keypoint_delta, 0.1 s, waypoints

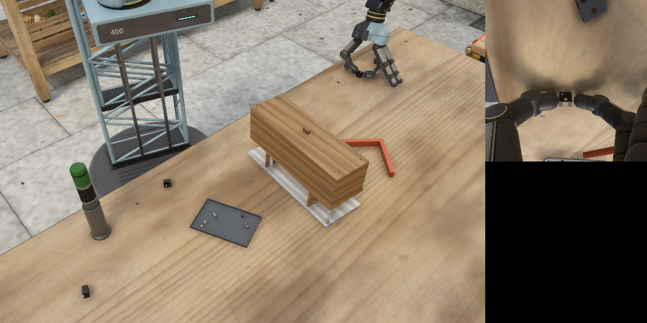R 392 868 1288, -14 95 -28, 82 -4 -57, 21, tips 0 -23 158, 30 122 159, 0 21 161, -30 123 158. Base. Camera 1638, 0 71 71, 100 0 0

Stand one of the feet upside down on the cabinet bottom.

R500500500503500497496500502t500503500i500501499m500497499r500499500 B500500500
